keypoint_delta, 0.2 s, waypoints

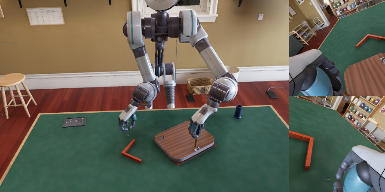R -132 1004 1192, -1 100 -3, -85 -2 -52, 0, tips 24 45 133, 27 72 135, 8 55 92. L 261 869 997, -2 100 2, 74 0 67, 23, tips 22 -36 153, 33 -79 154, 8 -79 154. Base. Camera 1795, -1 53 85, 100 3 0

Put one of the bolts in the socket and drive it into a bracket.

R500500500i500500500m500500500 L500505500489500490511500510t502473491i499512495m500513494 B500500500
